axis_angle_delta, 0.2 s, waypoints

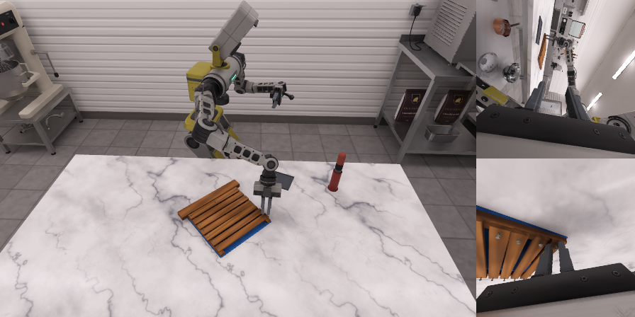R 444 -571 40, 8 -47 -88, 99 17 0, 13. L 309 142 140, 0 -100 1, 0 1 100, 40. Base. Camera 585 -1324 987, -25 72 -65, 95 31 -1

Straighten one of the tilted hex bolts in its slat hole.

right position: 0.0 0.0 0.1; gripper: 2.1
base: 0.0 0.0 0.0
